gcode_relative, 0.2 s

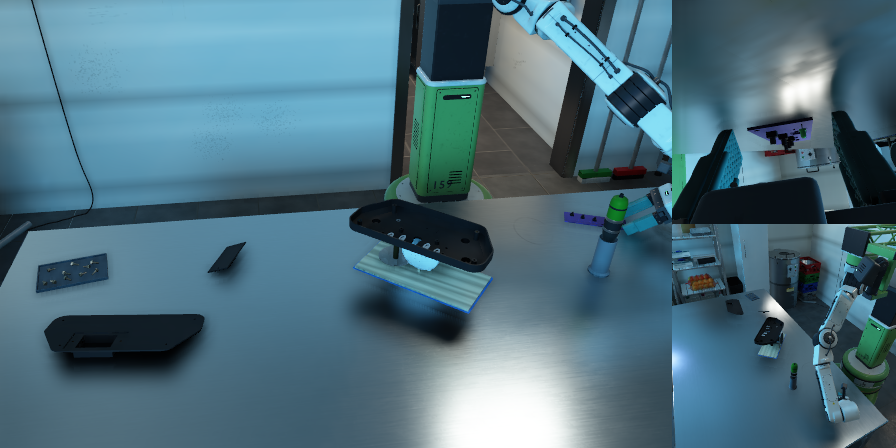R 575 270 18, -30 -71 -64, 92 -39 0, 70. Base. Camera 1737 -635 844, -83 12 -55, 14 99 0

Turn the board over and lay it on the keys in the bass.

G91 G1 X0.8 Y0.1 Z0.0 A0.0 B0.0 C0.0 S67.5
